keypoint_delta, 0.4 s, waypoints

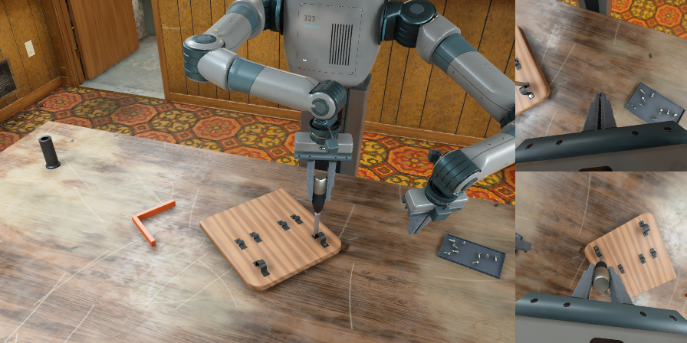R 142 695 900, 0 100 1, -100 0 9, 32. L 381 778 866, -6 93 37, 98 0 18, 3. Base. Camera 857, -1 57 82, 100 1 0

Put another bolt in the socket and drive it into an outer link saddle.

R500505500489501501509500499 L489515512403466527421465510 B500500500
